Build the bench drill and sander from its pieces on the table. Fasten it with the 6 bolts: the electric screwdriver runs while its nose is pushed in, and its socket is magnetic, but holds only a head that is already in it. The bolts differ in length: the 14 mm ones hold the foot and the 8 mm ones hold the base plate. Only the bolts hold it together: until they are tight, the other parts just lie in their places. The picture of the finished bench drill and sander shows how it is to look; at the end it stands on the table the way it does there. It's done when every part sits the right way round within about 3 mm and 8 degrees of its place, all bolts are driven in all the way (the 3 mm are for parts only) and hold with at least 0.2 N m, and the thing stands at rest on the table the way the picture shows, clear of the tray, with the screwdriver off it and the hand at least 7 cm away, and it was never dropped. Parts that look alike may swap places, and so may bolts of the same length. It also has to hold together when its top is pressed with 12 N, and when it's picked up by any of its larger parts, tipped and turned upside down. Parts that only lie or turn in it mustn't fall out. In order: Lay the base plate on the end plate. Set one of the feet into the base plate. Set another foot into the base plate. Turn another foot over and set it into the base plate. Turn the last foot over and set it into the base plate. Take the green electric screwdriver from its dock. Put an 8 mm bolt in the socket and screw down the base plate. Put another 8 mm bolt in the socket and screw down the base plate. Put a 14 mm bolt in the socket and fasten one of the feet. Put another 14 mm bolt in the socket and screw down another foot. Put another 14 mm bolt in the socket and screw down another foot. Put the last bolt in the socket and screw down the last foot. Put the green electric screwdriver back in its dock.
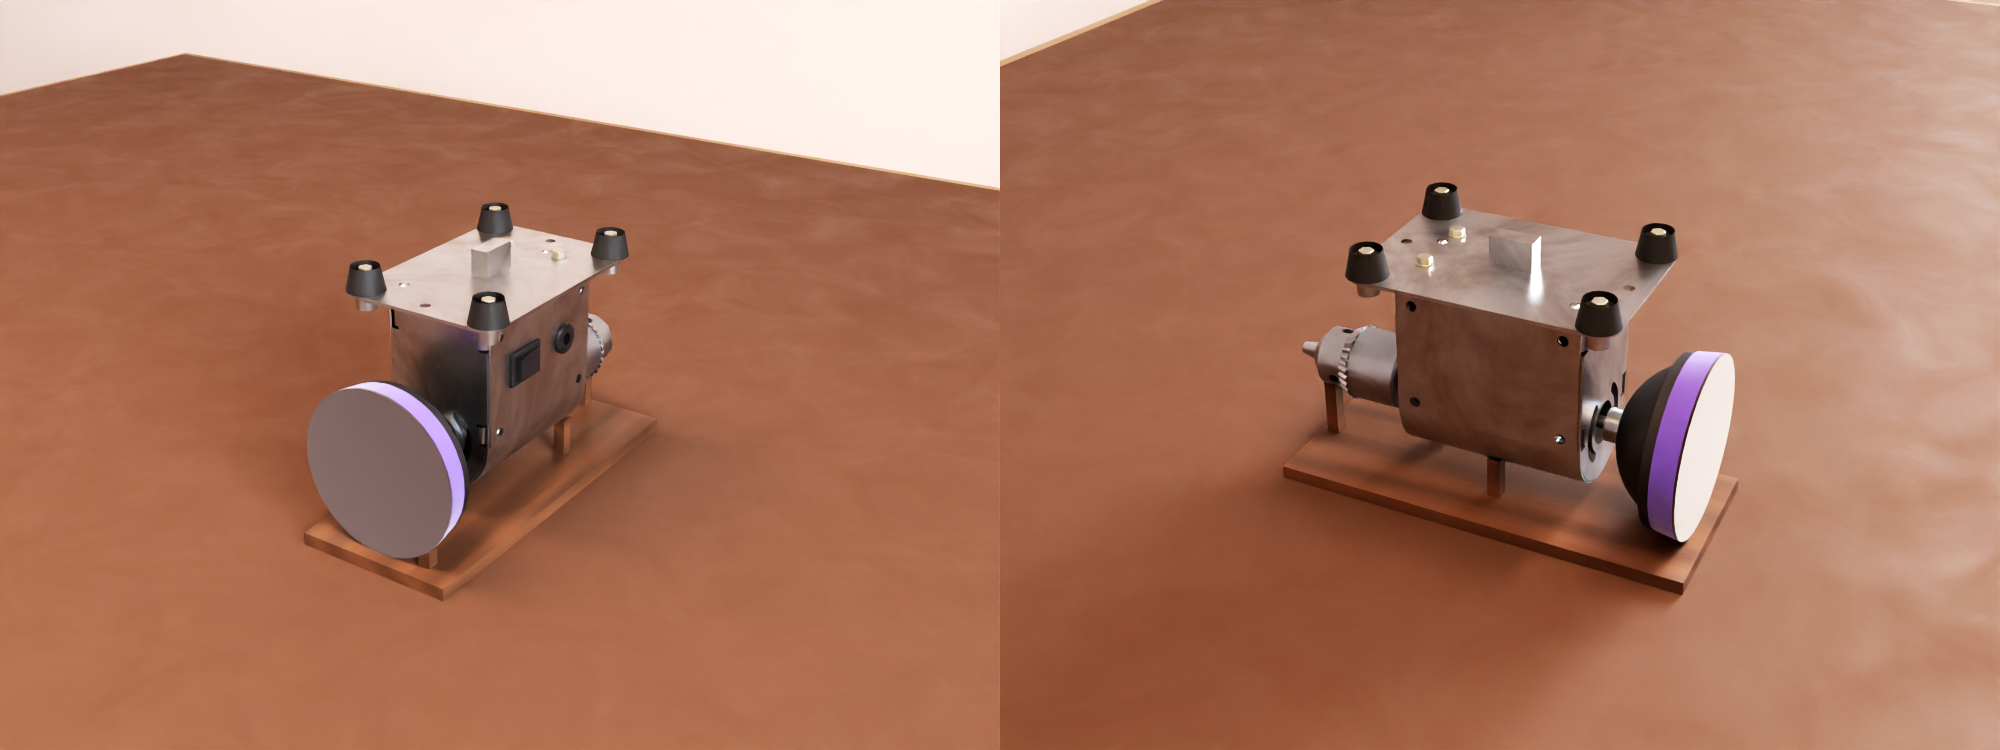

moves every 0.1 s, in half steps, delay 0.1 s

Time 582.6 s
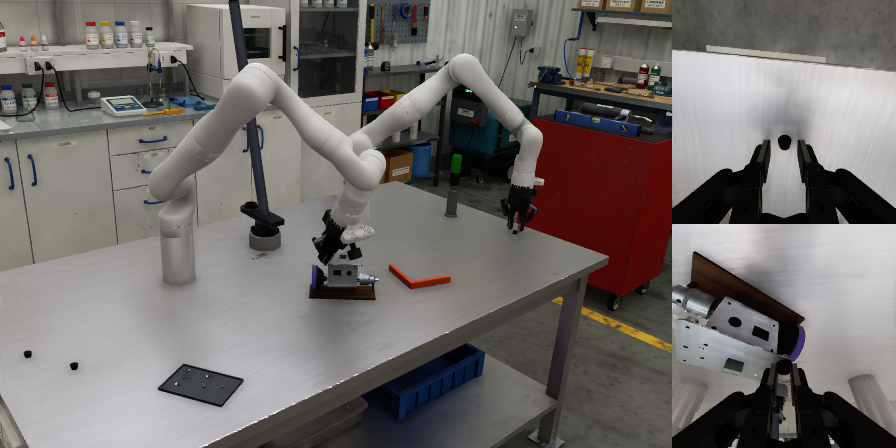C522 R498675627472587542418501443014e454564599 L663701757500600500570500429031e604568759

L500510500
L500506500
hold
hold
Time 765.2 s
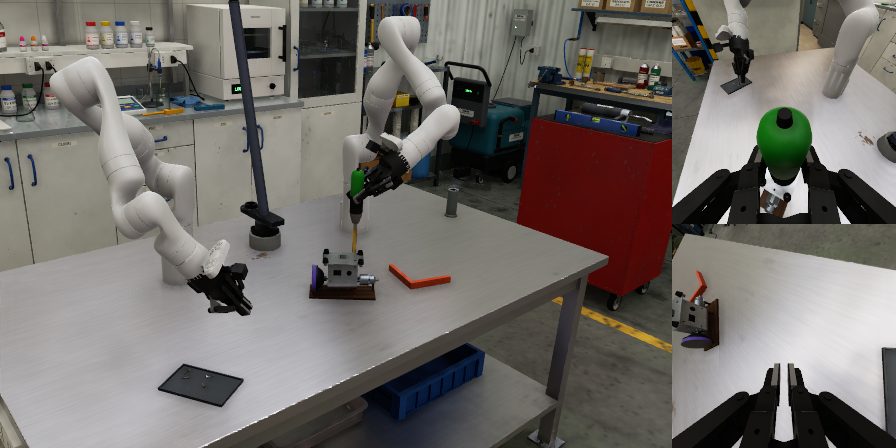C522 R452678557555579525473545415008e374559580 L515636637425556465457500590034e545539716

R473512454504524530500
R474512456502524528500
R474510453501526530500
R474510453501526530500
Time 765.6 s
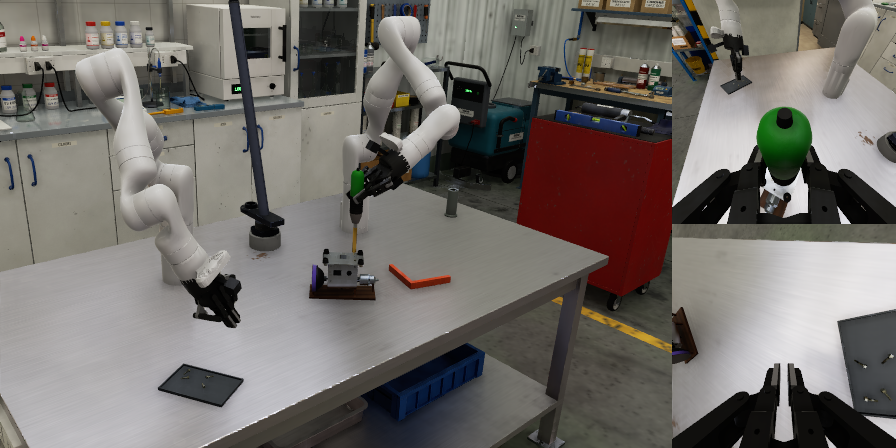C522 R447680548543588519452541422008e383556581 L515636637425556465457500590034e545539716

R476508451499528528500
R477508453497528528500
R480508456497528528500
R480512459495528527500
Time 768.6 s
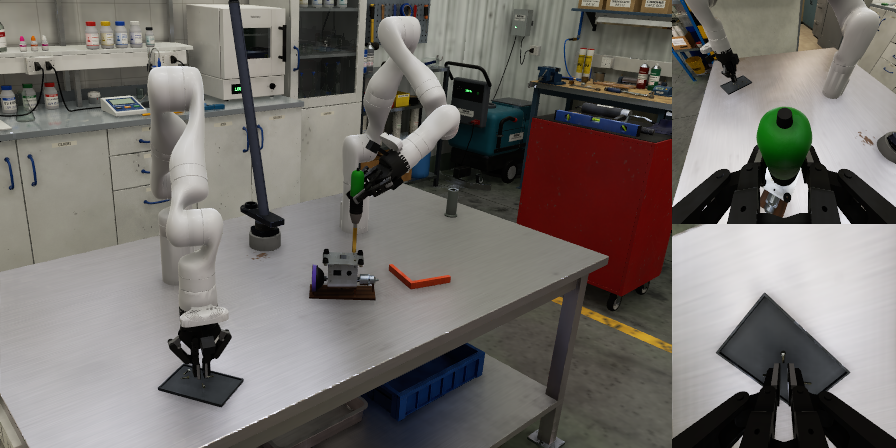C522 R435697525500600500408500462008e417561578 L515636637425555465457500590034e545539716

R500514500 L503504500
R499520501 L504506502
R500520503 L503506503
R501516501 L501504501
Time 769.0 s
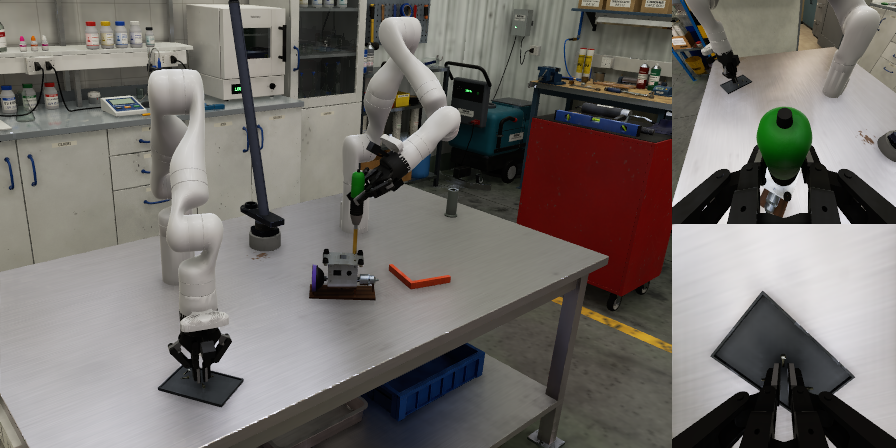C522 R435700525500600500408500462008e417562576 L515637637425555465457500591034e546540716

R501512501 L501504501
R503508500
hold
hold
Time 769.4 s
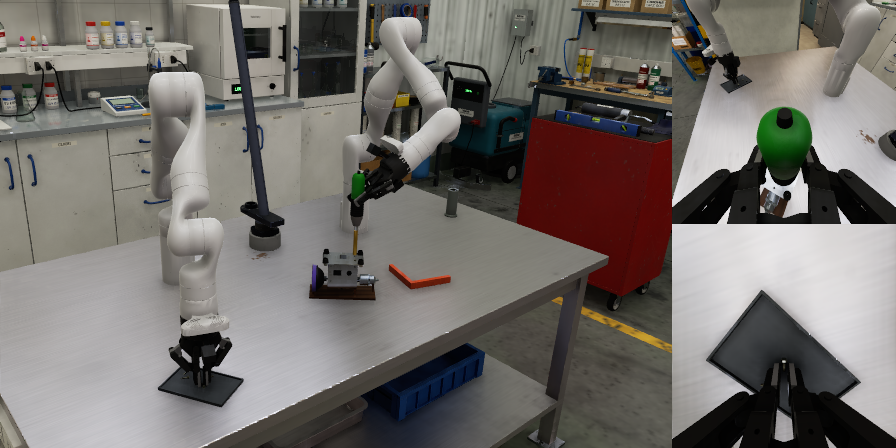C522 R435702526500600500407500462008e418564575 L516638638425555464457500590034e546540716

R500502500500500500495
hold
hold
hold
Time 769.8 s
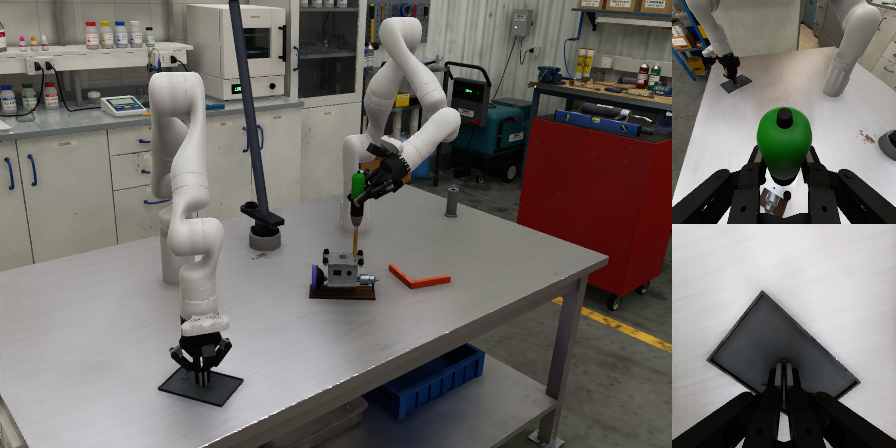C522 R435702525500600500407500462002e418563575 L516638638425555464457500590034e546540716

R500504500
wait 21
R500500500
R499486501 L501502501
R500466503501500499500 L501506501
R504444504504492493500 L503508500
R508438512509482489500 L503508500
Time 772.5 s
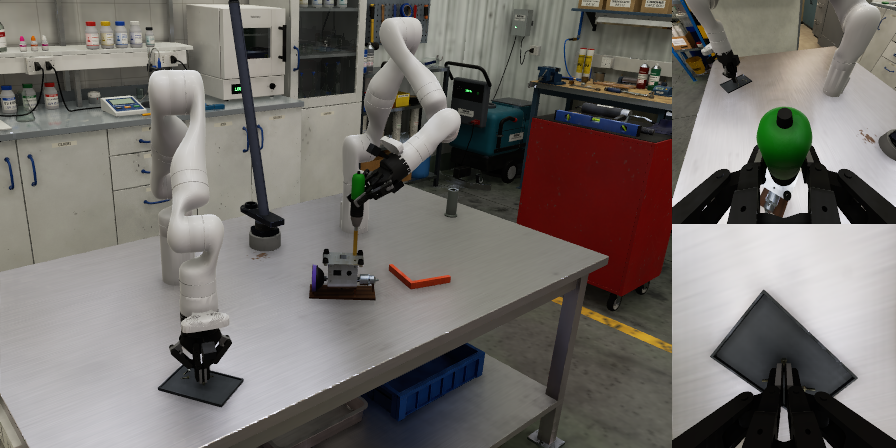C522 R435699526500600500408501462002e417562577 L516638638425555464457500591034e547540715

R511446517512474483500 L501512501
R514460520513472479500 L501512501
R515474524515470478500
R521478527512470478500 L501508499
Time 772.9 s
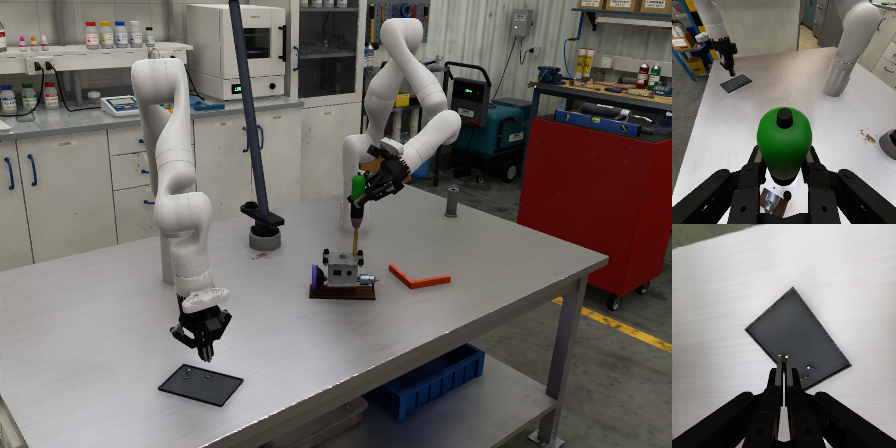C522 R438687530512599510418515445002e404558578 L516639638424555464457500591034e547540715

R522482532510470476500
R520484533509472475500 L500508500
R522488537511472473500
R526490542509472475500
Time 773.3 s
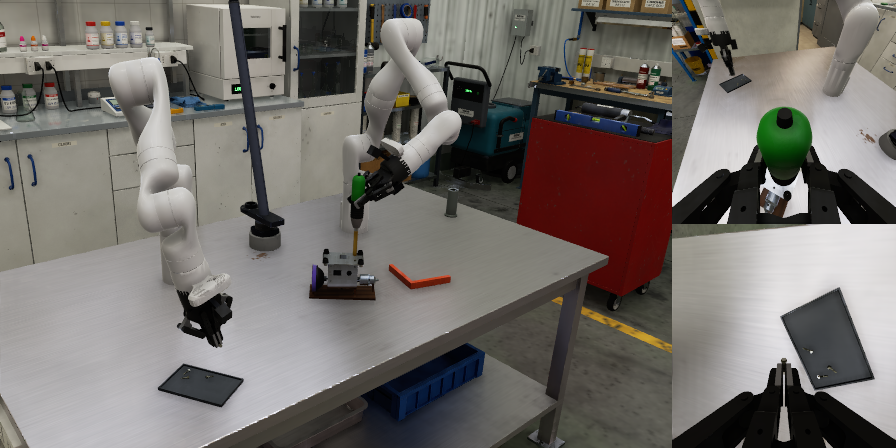C522 R442683535524595519433530432002e397558577 L516639638424555465458500591034e547540714

R526492542508472473500
R525490540506472472500 L501508499
R523492542506474472500 L501508499
R524492543505474470500
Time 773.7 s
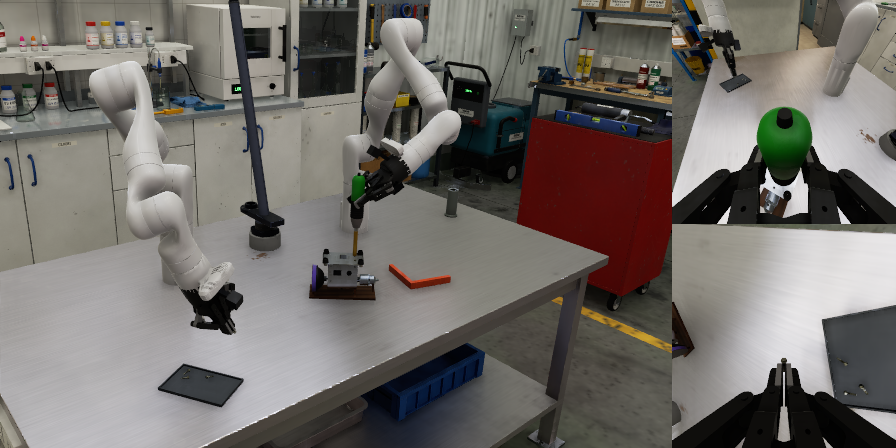C522 R447681544536588530456545422002e388561574 L516639638424555465458500591034e547540714

R525492540502476470500
R523492542502476470500
R525492540502476468500
R525492537502478468500
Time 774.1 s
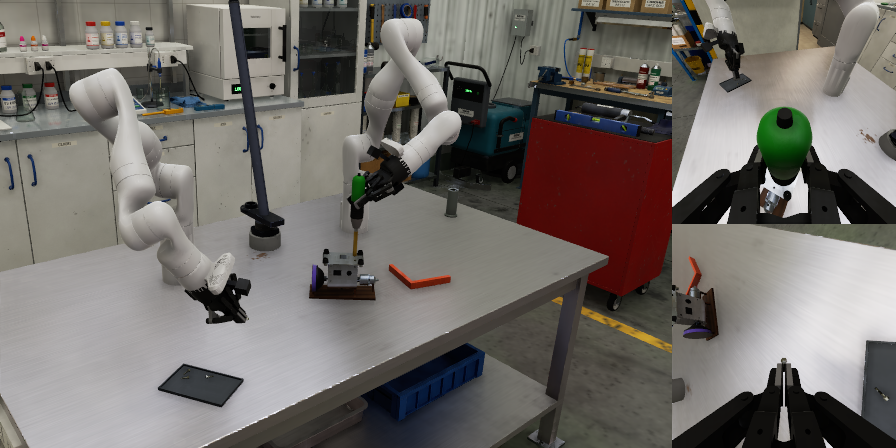C522 R452679553548579539482553417002e380566572 L516639638424555465458500591034e547540714

R523492539499480467500
R525490540499480467500
R526492542498480466500 L500508500501500499500
R526490544498480466500
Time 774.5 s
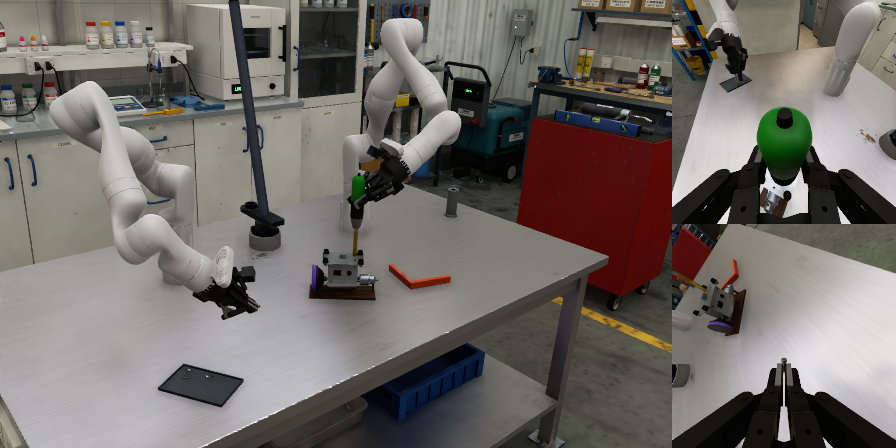C522 R458677561558566547508553416002e371573568 L516639638424555465457500590034e547540714

R526490542498482466500
R525490540497484465500 L501506501
R525492540497486465500
R525492537495486466500
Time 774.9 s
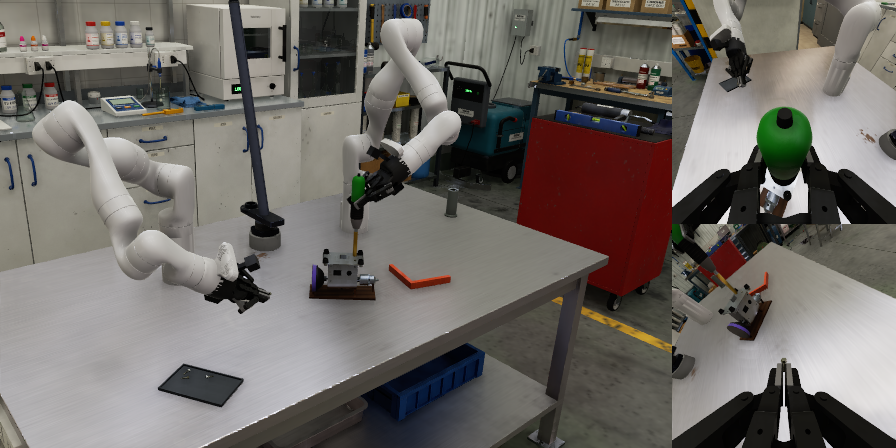C522 R463675570566551555532546417002e362583564 L516640638424555465458500591034e547541714

R526492539494486464500 L501508501
R526492539495488463500 L500508503
R525494537495490463500
R525494535494492462500
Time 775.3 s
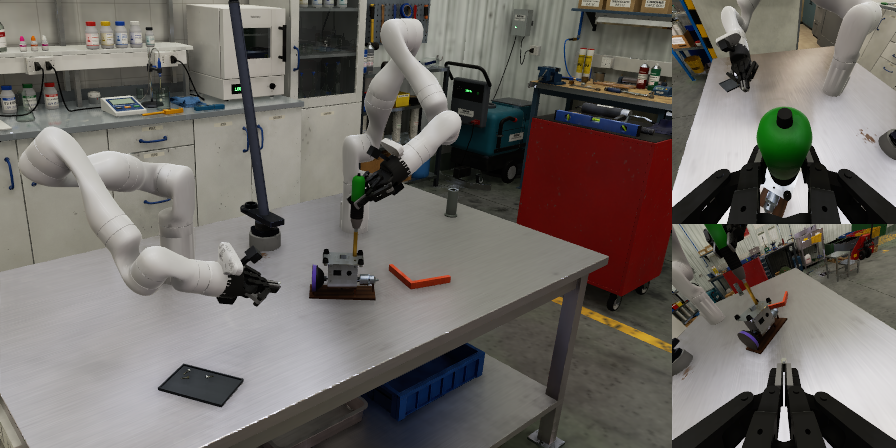C522 R469673579572536560551532420002e355597560 L516640638424555465458500591034e547541714

R523496536492492463500 L500508500
R526498539492494463500
R537496542494496464500
R548496548495496469500
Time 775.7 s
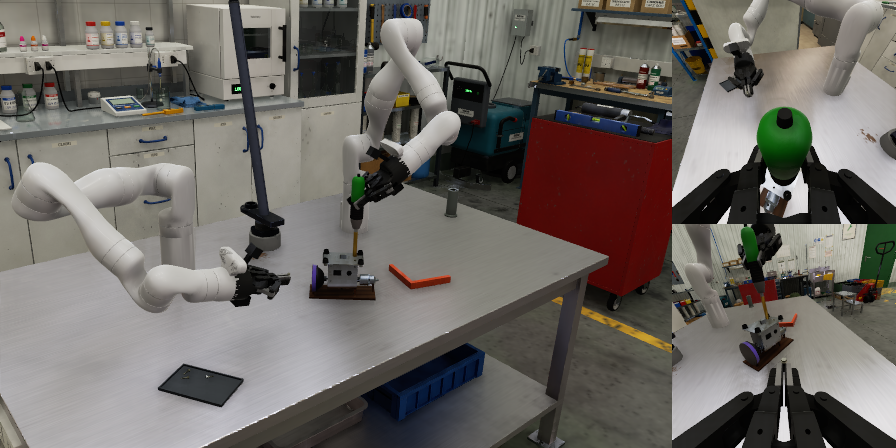C522 R474672586576519563562512422002e350616557 L516640638425555464457500590034e547540714

R550498546496498482500
R540500536499500493500
R524500522
hold
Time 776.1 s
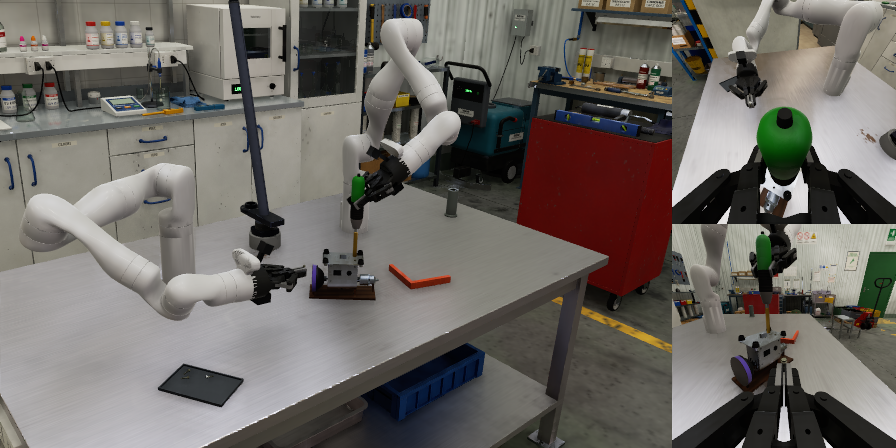C522 R484672596577508564564500423002e353630553 L516640638425555464457500590034e547540714

hold
hold
hold
hold
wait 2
